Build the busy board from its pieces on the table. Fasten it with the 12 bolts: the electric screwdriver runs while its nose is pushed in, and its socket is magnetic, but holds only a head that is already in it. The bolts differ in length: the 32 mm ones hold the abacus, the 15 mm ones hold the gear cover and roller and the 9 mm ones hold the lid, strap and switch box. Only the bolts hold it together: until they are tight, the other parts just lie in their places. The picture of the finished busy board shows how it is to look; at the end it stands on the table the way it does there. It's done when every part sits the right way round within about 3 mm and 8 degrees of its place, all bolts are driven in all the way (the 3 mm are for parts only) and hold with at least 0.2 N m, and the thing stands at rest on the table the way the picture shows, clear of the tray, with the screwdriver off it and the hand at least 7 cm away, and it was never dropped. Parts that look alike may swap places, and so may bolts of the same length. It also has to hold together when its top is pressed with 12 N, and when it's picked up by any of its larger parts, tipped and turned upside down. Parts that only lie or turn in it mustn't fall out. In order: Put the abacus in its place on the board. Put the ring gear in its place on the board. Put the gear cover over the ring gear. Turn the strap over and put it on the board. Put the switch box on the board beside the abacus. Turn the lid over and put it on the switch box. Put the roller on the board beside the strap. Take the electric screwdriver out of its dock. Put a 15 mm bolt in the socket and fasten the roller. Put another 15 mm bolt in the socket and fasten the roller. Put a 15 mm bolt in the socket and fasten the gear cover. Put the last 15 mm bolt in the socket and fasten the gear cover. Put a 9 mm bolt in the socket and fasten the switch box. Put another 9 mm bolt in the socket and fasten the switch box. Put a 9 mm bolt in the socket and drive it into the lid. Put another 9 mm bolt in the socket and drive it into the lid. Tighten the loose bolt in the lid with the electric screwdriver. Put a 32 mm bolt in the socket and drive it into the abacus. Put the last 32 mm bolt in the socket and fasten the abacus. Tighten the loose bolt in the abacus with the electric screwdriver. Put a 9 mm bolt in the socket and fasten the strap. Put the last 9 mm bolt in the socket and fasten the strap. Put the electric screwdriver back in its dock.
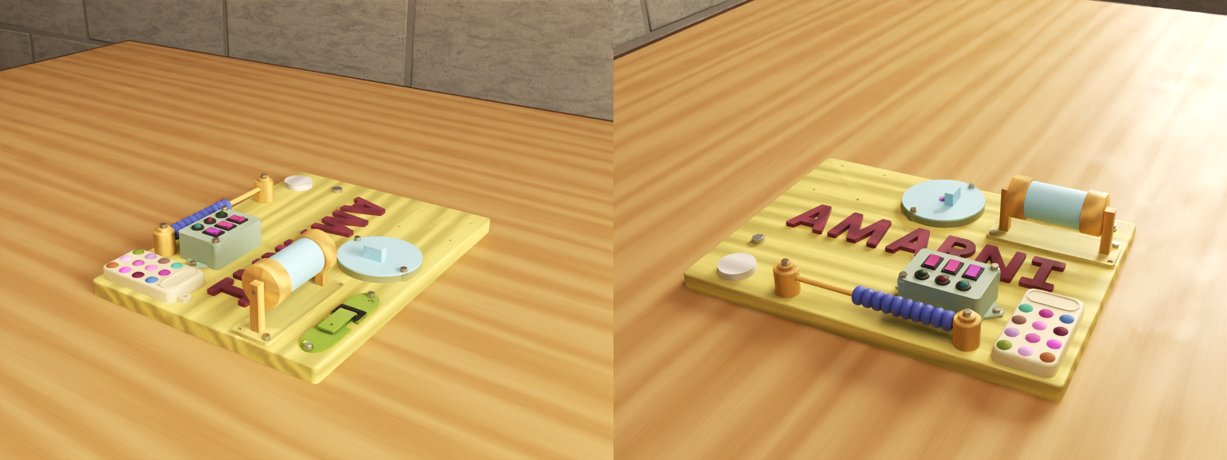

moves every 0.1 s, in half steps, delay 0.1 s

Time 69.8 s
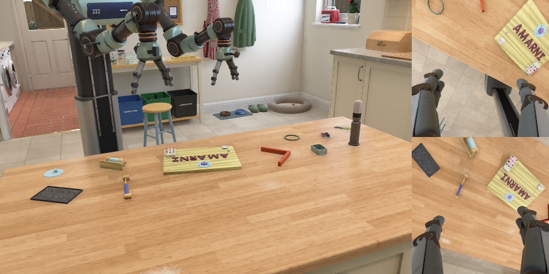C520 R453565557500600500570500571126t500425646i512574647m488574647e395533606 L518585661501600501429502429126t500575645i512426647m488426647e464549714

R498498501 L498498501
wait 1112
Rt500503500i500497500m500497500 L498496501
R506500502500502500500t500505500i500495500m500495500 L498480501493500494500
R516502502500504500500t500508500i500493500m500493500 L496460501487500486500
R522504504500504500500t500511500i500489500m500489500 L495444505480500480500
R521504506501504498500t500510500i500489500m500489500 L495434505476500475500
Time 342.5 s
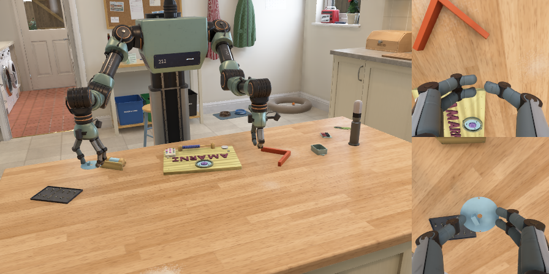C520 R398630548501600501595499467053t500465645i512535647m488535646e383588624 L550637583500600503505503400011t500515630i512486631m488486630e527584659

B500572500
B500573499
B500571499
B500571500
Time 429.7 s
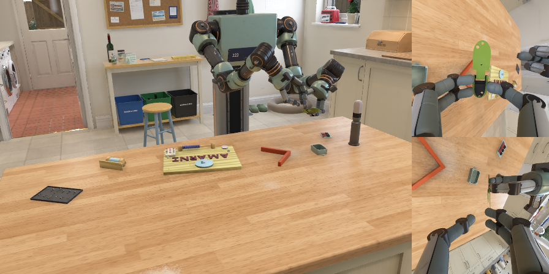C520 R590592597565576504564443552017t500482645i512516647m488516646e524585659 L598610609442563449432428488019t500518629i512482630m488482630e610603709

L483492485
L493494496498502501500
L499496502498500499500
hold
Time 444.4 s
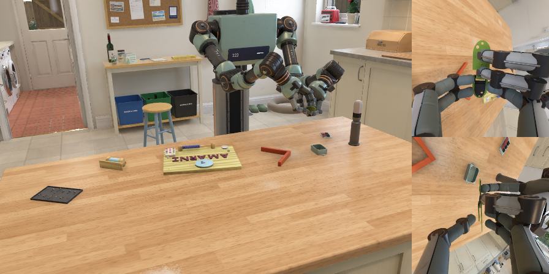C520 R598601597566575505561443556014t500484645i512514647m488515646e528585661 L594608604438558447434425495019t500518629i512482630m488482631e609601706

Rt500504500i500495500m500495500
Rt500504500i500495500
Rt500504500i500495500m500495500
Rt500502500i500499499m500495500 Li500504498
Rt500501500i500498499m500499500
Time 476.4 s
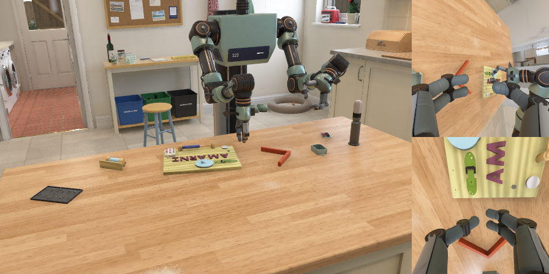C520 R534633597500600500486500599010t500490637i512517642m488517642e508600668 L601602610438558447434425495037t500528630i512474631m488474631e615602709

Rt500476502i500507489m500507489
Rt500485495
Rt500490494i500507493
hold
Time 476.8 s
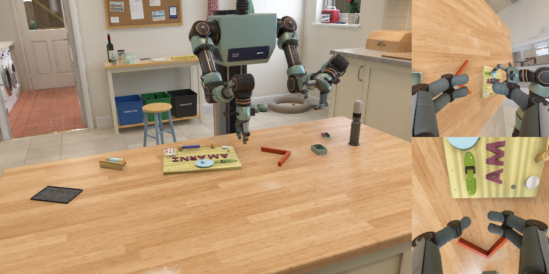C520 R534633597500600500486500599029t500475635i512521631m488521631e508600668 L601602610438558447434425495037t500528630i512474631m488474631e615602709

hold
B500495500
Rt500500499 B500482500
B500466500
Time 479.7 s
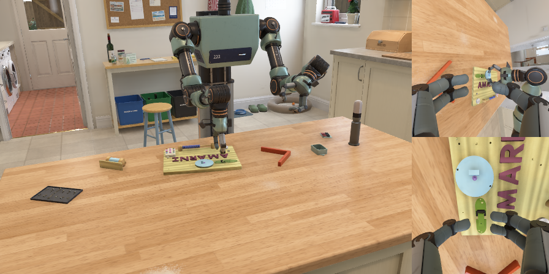C520 R510642589500600501486499599031t500475629i512523631m488523630e484601661 L577602602438558448433425495037t500528630i512474631m488474631e592602701

hold
hold
R499498502
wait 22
R499500502
R499512502
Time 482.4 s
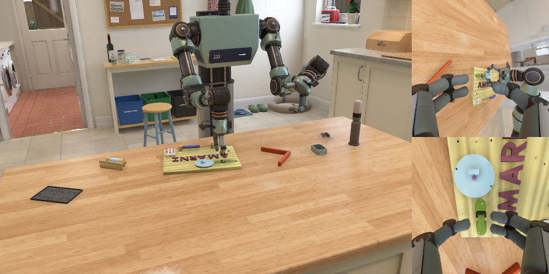C520 R510643589500600500486500599031t500475629i512523631m488523630e484602662 L577602602438558448434425495037t500528630i512474631m488474631e592602701

R499524504
R499532504499502502500
R499532502
R499528502
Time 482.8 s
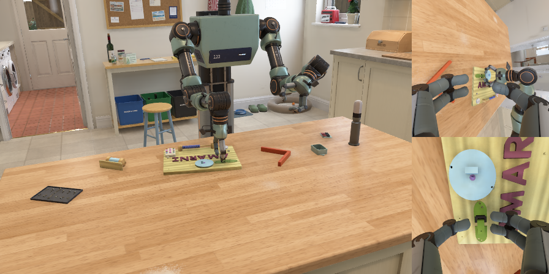C520 R510649589500600500487500599031t500475629i512523631m488523630e484602662 L577602602438558448433425495037t500528630i512474631m488474631e592602701

R499520502
hold
R499500502
hold
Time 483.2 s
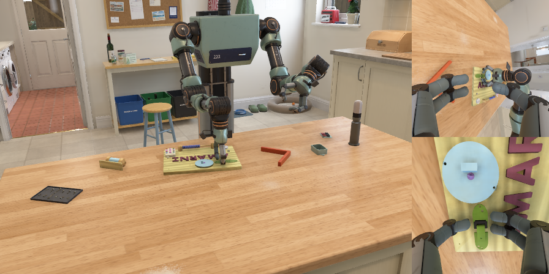C520 R510653589499600500487500599031t500475629i512523631m488523630e484602663 L577602602438558448434425495037t500528630i512474631m488474631e592602701

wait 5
R499500502
R499504502
R499504502
R499504502
R499504502
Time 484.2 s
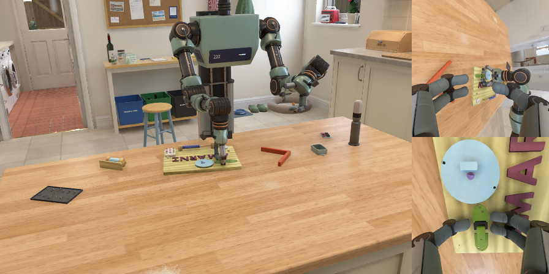C520 R510653589499600500487500599031t500475629i512523630m488523630e484603663 L577602602438558448434425495037t500528630i512474631m488474631e592602701

R499498502m500500501
Ri500500501
hold
hold
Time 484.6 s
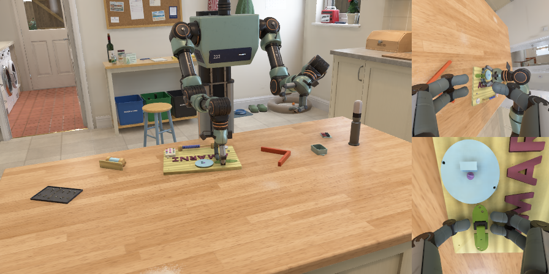C520 R510653589499600500487500599031t500475629i512523630m488523630e484603663 L577602602438558448434425495037t500528630i512474631m488474631e592602701

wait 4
Rt500505500i500495500m500495500
hold
Ri500495500m500495500
Rt500503500i500495500m500495500
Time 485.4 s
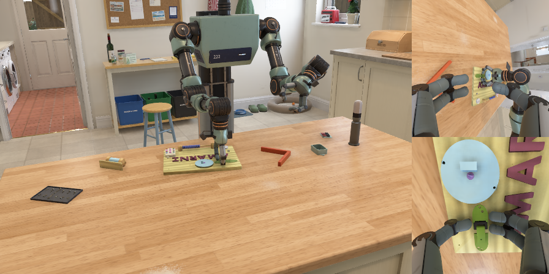C520 R510653589499600500487500599024t500479629i512520631m488520631e484603663 L577602602438558448434425495037t500528630i512474631m488474631e592602701

Ri500495500m500495500
Rt500503500
Rt500499499i500500499m500500499
Rt500501498i500499498m500499498
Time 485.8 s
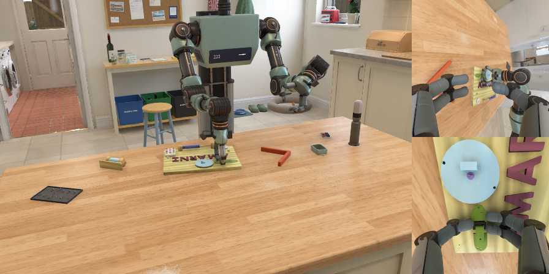C520 R510653589499600500487500599018t500481630i512516631m488516631e484603663 L577602602438558447434425495037t500528630i512474631m488474631e592602701

hold
Rt500503499i500497500m500497500
R499498502i500497500
hold
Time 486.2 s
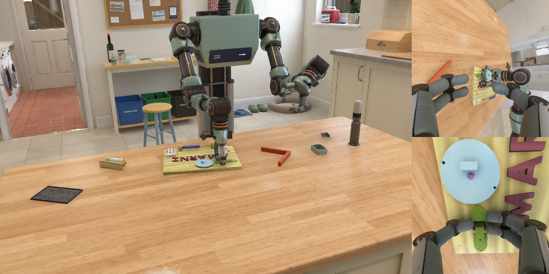C520 R510654589499600500487500599019t500480629i512516630m488516630e484603663 L577602602438558448434425495037t500528630i512474631m488474631e592602701

R499500502
hold
hold
hold
hold
hold
hold
hold
hold
Rm500498499
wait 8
R499496502
R499490502
R499472502
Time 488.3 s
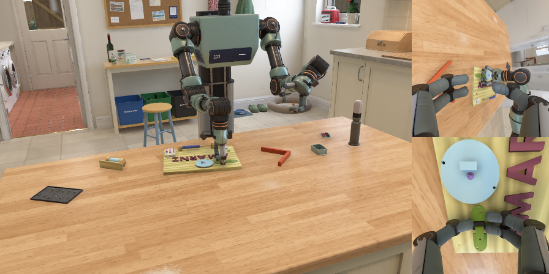C520 R510653589499600500487500599018t500480629i512516631m488515630e484603663 L577602602438558448434425495037t500528630i512474631m488474631e592602701

R499452502
R494450498500514500500
R485462496500536500500
R477478492500554500500
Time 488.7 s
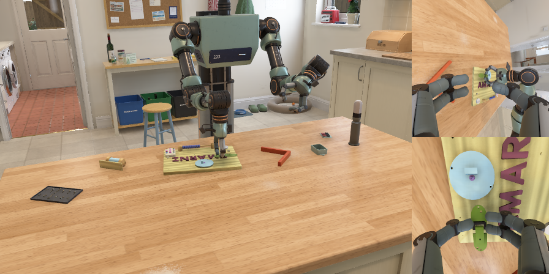C520 R510646589499600500491500600018t500480629i512516631m488515630e484602662 L577602602438558448434425495037t500528630i512474631m488474631e592602701

R473490491500560500500
R472496490500562500500
R473498493500564500500
R475498493500564500500
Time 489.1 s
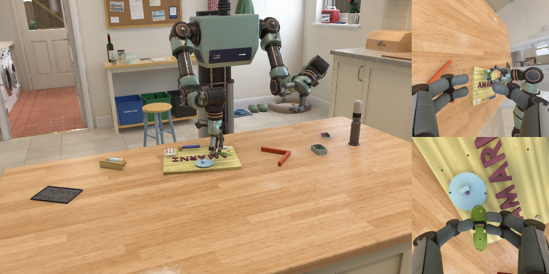C520 R505643587500600500533500594018t500480629i512516631m488515630e480601660 L577602602438558448434425495037t500528630i512474631m488474631e592602701

R475498493500562500500
R475498491500562500500
R473498493500564500500
R475498493500562500500
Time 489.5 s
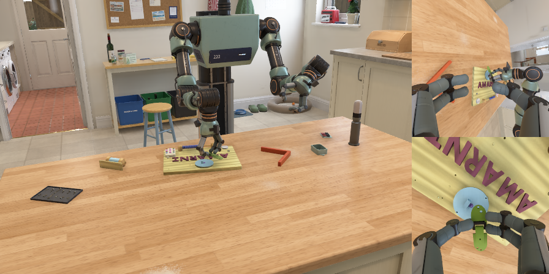C520 R500643584500600501574500568018t500480629i512516631m488515630e476601658 L577602602438558448434425495037t500528630i512474631m488474631e592602701

R472498495499562502500
R473498493498562501500
R473500493498564499500
R475498491500564500500
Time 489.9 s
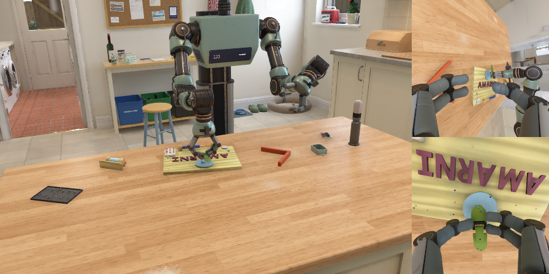C520 R494643582499600500596500527018t500480629i512516631m488515630e472600657 L577602602438558448434425495037t500528630i512474631m488474631e592602701

R475496493500562500500
R475496493498562499500
R475496493500562500500
R475496493500562500500
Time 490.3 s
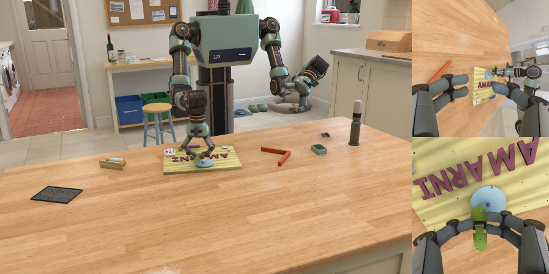C520 R489643580500600500598500479018t500480629i512516631m488515630e468599656 L577602602438558448434425495037t500528630i512474631m488474631e592602701

R475498493500564500500
R474498495498562499500
R475498493498562499500
R473498493500564500500
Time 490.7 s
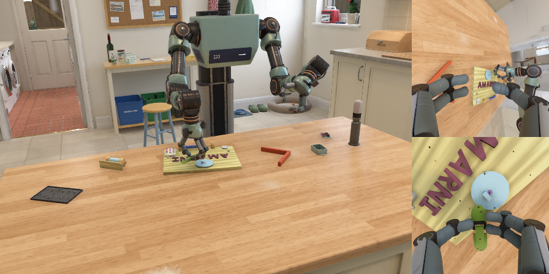C520 R483643577500600500578500437018t500480629i512516631m488515630e464598654 L577602602438558448433425495037t500528630i512474631m488474631e592602701

R475498493500562500500
R475498493500564500500
R475498493498562499500
R481504495498552499500
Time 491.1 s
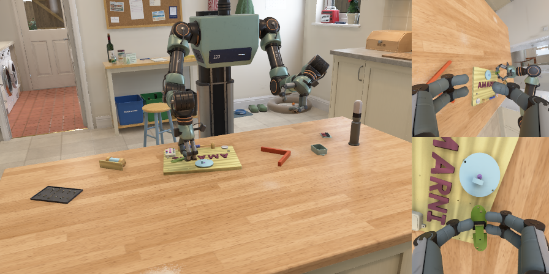C520 R477643575500600500539500408018t500480629i512516631m488515630e460596653 L577602602438558448433425495037t500528630i512474631m488474631e592602701

R486514498500534500500
R492512500500518500500t500504499i500497498m500497499
R498504501
hold
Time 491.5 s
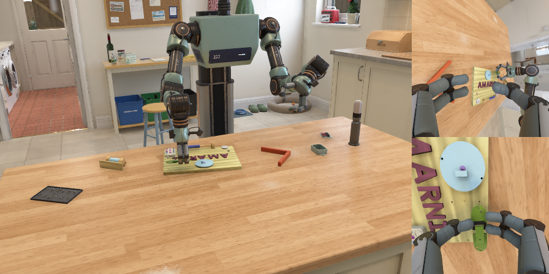C520 R473645573501600499512499401018t500481629i512515631m488515630e458596653 L577602602438559448433425495037t500528630i512474631m488474631e592602701

R501498502500500500500i500497499
hold
hold
hold
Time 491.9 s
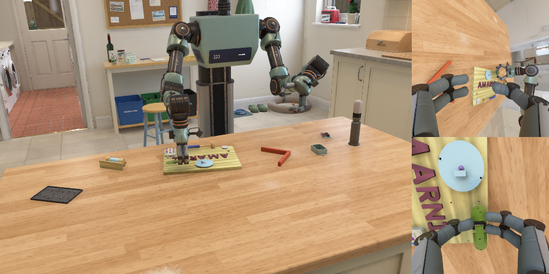C520 R473646573501600500511500401017t500481630i512515630m488515631e458596653 L577602602438559448433425495037t500528630i512474631m488474631e592602701

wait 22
Rt500504498
hold
hold
hold
hold
Ri500497500
hold
hold
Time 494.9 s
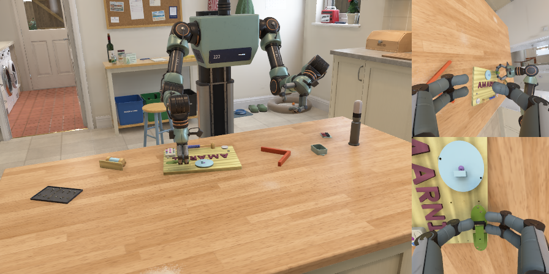C520 R473646573501600500511499401017t500481630i512515631m488515631e458596653 L577602602438559448433425495037t500528630i512474631m488474631e592602701

Ri500497499
hold
hold
Rt500503498i500497498
hold
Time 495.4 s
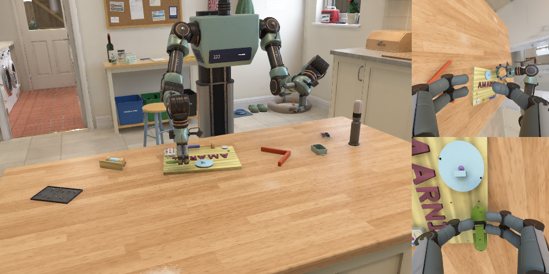C520 R473646573501600500511499401017t500481630i512515631m488515631e458596653 L577602602438559448433425495037t500528630i512474631m488474631e592602701

hold
hold
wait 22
R501508502501502502500
R503520503
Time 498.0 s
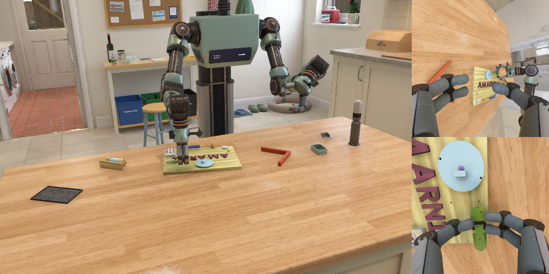C520 R473646573501600500511499401017t500481630i512515630m488515630e458596653 L577602602438559448433425495037t500528630i512474631m488474631e592602701

R504524501501502502500
R501522502
R499510502
hold
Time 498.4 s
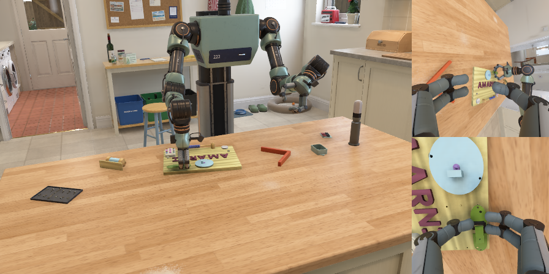C520 R474651573499600501510501400017t500481630i512515630m488515630e460596652 L577602602438559448433425495037t500528630i512474631m488474631e592602701

R499498502
hold
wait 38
R501498502498498499500
hold
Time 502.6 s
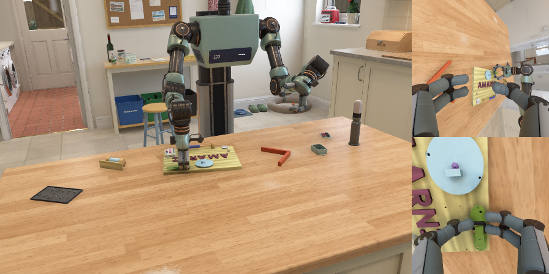C520 R474652573499600501510501400017t500481630i512515630m488515630e460596652 L577602602438559448433425495037t500528630i512474631m488474631e592602701

R499500502498500499500
R499500502
R501500502
R501500502
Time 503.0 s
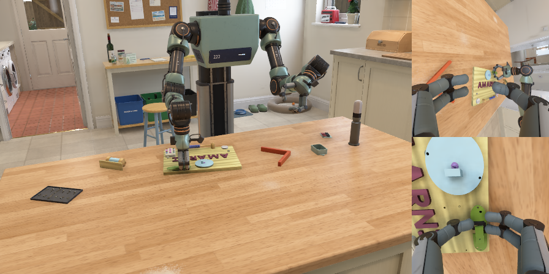C520 R474652573499600500510500401017t500481630i512515630m488515630e460596653 L577602602438559448433425495037t500528630i512474631m488474631e592602701

R499502502
R499502502
hold
R501500502
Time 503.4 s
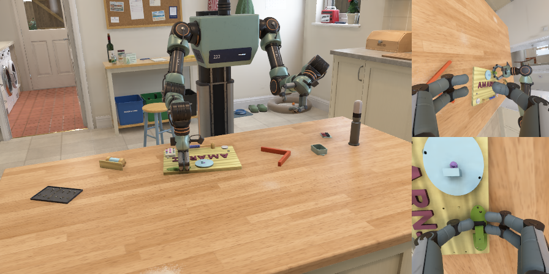C520 R474653573499600500510500401017t500481630i512515630m488515630e460596653 L577602602438559448433425495037t500528630i512474631m488474631e592602701

R501502502
R501502502
R499502502
hold
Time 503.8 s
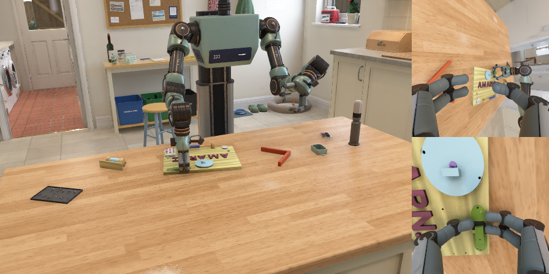C520 R474653573499600500510500401017t500481629i512515630m488514630e460596653 L577602602438558448433425495037t500528630i512474631m488474631e592602701

R499498502
hold
Rm500498499
hold
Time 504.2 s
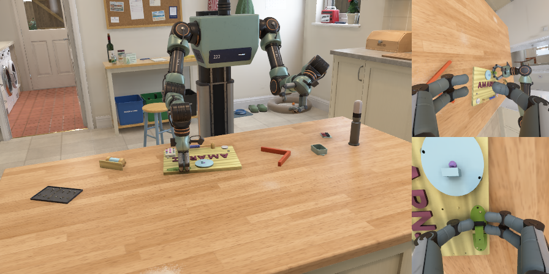C520 R474654573499600500510500401016t500481629i512515630m488514630e460596653 L577602602438558448433425495037t500528630i512474631m488474631e592602701

Ri500497499
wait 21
Rt500504498
hold
hold
hold
hold
hold
hold
hold
hold
hold
hold
hold
hold
hold
hold
hold
Rt500502500i500498500m500499500
R501496502t500501500i500499500m500499500
Rt500498500i500501500m500501500
Rt500497500i500503500m500503500
Rt500495500i500505500m500505500
